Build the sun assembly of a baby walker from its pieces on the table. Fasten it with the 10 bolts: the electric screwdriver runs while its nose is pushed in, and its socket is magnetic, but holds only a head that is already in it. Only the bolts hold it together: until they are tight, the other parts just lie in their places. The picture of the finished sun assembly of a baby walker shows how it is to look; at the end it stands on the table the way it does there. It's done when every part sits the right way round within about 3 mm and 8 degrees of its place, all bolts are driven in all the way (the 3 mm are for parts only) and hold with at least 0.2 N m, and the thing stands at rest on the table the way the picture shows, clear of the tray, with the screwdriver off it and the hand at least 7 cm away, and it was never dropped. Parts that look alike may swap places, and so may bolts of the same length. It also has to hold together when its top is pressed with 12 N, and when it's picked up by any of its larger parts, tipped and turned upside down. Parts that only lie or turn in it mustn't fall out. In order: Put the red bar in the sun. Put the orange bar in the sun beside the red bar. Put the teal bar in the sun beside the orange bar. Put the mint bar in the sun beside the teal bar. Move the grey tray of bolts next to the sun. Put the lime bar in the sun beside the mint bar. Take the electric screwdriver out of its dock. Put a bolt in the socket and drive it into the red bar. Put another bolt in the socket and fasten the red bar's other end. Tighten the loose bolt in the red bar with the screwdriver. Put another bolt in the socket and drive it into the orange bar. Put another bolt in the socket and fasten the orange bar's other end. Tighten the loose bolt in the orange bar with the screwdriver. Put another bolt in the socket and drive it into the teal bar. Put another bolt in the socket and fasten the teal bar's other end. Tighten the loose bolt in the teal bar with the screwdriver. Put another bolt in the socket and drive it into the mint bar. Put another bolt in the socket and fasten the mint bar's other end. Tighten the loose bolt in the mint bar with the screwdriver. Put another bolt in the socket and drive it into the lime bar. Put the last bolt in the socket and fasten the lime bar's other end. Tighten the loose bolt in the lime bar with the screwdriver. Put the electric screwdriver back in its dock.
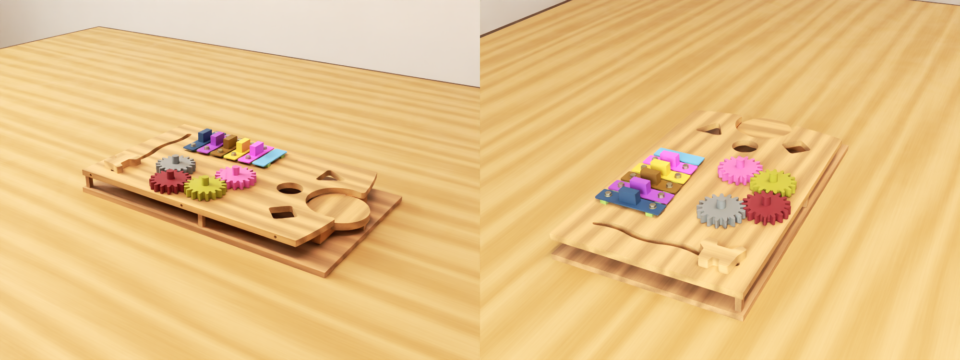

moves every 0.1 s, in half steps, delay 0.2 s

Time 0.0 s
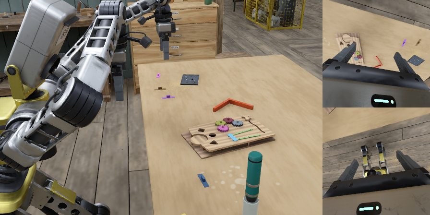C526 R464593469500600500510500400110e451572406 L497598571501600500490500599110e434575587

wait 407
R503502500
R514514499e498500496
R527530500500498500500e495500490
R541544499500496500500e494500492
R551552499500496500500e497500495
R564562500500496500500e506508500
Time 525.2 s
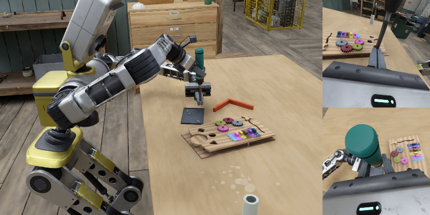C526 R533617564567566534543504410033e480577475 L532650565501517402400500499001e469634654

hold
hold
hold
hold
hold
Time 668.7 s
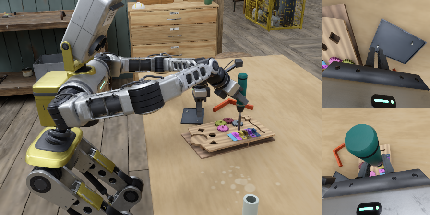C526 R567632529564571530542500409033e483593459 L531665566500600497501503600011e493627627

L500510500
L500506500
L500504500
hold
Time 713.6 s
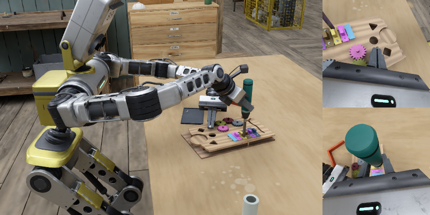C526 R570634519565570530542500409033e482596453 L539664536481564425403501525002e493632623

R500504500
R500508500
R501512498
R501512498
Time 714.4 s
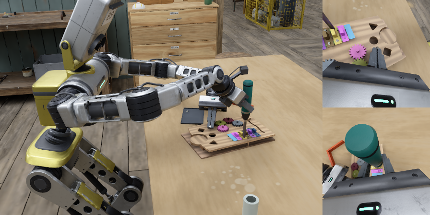C526 R570635519565570530542500409033e482596453 L539664536481564425403501525002e493632623

R502510501
hold
hold
R501510498
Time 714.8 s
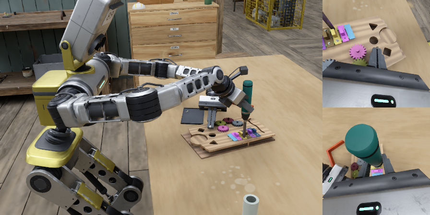C526 R570635520565570530542500409033e482596453 L539664536481564425403501525002e493632623

hold
hold
hold
hold
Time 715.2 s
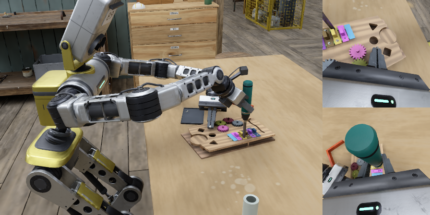C526 R570635519565570530542500409033e482597453 L539664536481564425403501525002e493632623

hold
hold
hold
hold
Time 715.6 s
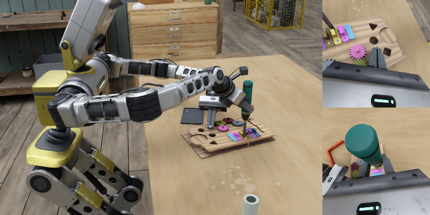C526 R570635519565570530542500409033e482597453 L539664536481564425403501525002e493632623

R500508500
R500504500
R500500500
R500498500
hold
R500500500
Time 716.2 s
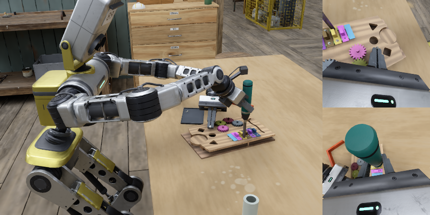C526 R570634519565570530542500409033e482596453 L539664536481564425403501525002e493632623

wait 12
R500500500
hold
hold
hold
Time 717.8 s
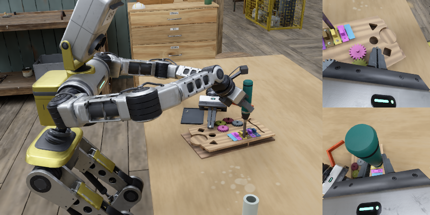C526 R570634519565570530542500409033e482596453 L539664536481564425403501525002e493632623

hold
hold
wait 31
R500500500500496500500
R500500500500494500500
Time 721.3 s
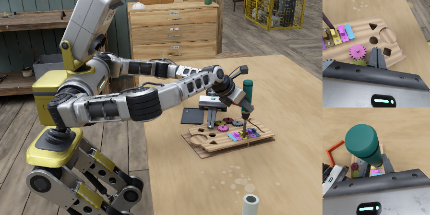C526 R570634519565570530542500409033e482596453 L539664536481564425403501525002e493632623

R500500500500492500500
R500498500500492500500
R500498500
R500498500500498500500
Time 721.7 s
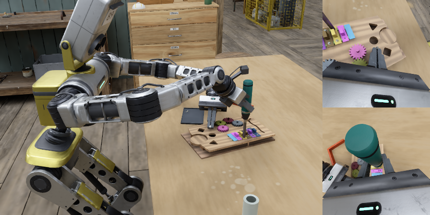C526 R570634520563570534547500412033e482597452 L539664536481564425403501525002e493632623

R499494502
R500492500
R500488500
R500482500500500500500
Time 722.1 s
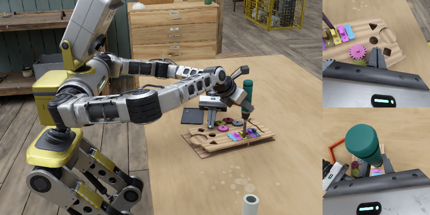C526 R570634520562570534548500412033e482597452 L539664536481564425403501525002e493632623

R497474500
R497464503e495478506
R487452518500502500500
R473448534
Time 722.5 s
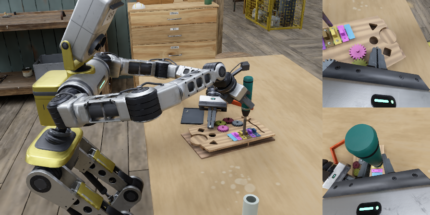C526 R570629520562570534548500412033e481595453 L539664536481564425403501525002e493632623

R458446551500502500500 L500494500
R449446564 L499480502500498500500
R442450572501502498500 L497460513489494501500
R441458573 L495452530477488501500
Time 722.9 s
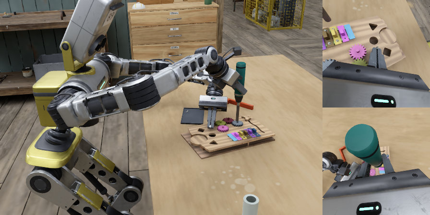C526 R561618530563570533547500412033e480586457 L539662537481564425403501525002e493631624

R441464576500502500500 L489458552473486503500
R441468579500502500500 L486464570473488503500
R440472578 L483472583473488503500e443510575
R441478573500502500500 L482480585475488505500
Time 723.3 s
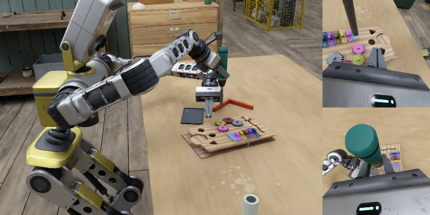C526 R546609549564570532545500411033e479578466 L536652550489547412401503514002e485634637

R448488566 L481488579475490505500
R454500558500502500500 L482494569473490503500
R465510543 L487496542473488503500
R475520529 L492498515475488505500
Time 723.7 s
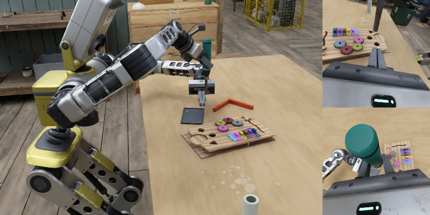C526 R535607563564570531544500410033e478573477 L532650566497528404400502504002e471636651

R489524512e498498511 L497500497482492503500
R497520503 L499502492490496502500
R500510500501502498500 L501502490
R501506498 L499500492
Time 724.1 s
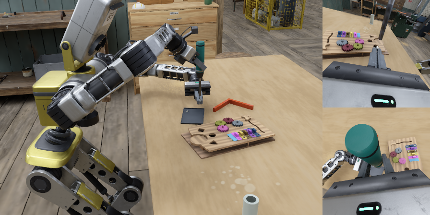C526 R533612566564570531543500410033e478572480 L532650566501517401400500499002e467640653

R501504498
L500502497
hold
hold
